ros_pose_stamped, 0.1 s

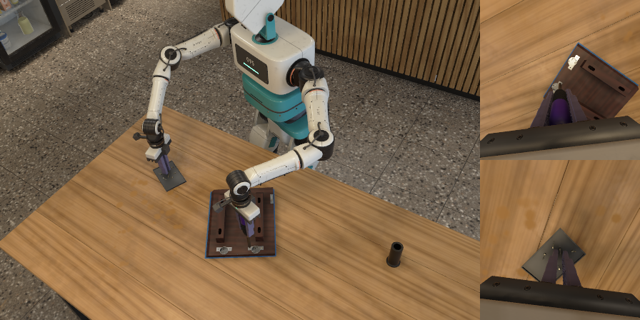R 574 -110 20, 0 -1 -100, -86 -52 1, 12. L 533 440 147, -1 0 -100, 5 -100 0, 31. Base. Camera 974 1223 1479, -34 -59 -74, -80 59 -10
right_pose: {position: {x: 0.5737, y: -0.1103, z: 0.0200}, orientation: {x: 0.871, y: -0.492, z: 0.001, w: 0.004}}
right_gripper: {position: 0.0117}
left_pose: {position: {x: 0.5331, y: 0.4395, z: 0.1473}, orientation: {x: 1.000, y: 0.026, z: -0.006, w: 0.000}}
left_gripper: {position: 0.0312}
base: {forward: 0.0000, left: 0.0000, turn_left: 0.000}

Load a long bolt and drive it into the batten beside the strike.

right_pose: {position: {x: 0.5740, y: -0.1101, z: 0.0165}, orientation: {x: 0.869, y: -0.496, z: 0.001, w: 0.004}}
left_pose: {position: {x: 0.5334, y: 0.4388, z: 0.1487}, orientation: {x: 1.000, y: 0.026, z: -0.004, w: 0.001}}
left_gripper: {position: 0.0236}
base: {forward: 0.0001, left: 0.0000, turn_left: 0.000}
